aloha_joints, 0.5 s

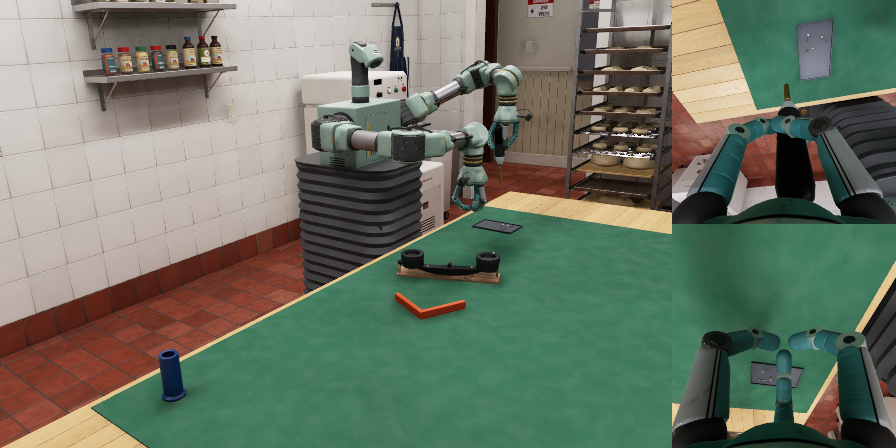R joints 90 15 -92 98 -124 106 71, 470 -8 116, 0 -1 -100, -93 37 0, 12, tips 0 -14 132, 12 7 133, -12 7 133. L joints 129 54 -118 109 -101 105 -54, 441 299 267, 0 -1 -100, 33 -94 1, 29, tips 0 -9 137, -5 -17 143, -41 3 143. Torso joints 303. Base. Camera 1329 -1702 671, -62 73 -30, 77 63 -5
[2.253, 0.935, -2.055, 1.911, -1.759, 1.840, -0.944, 0.21, 0.000, -0.009, 0.137, -0.005, -0.017, 0.143, -0.041, 0.003, 0.143, 1.574, 0.256, -1.613, 1.706, -2.171, 1.856, 1.238, 0.08, 0.000, -0.014, 0.132, 0.012, 0.007, 0.133, -0.012, 0.007, 0.133, 0.303, 0.000, 0.000, 0.000]

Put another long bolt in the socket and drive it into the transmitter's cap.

[2.255, 0.930, -2.053, 1.910, -1.757, 1.844, -0.943, 0.10, 0.000, -0.018, 0.129, -0.027, 0.015, 0.114, 0.003, 0.001, 0.128, 1.573, 0.261, -1.612, 1.711, -2.171, 1.855, 1.239, 0.08, 0.000, -0.014, 0.132, 0.012, 0.007, 0.133, -0.012, 0.007, 0.133, 0.303, 0.001, 0.135, 0.005]
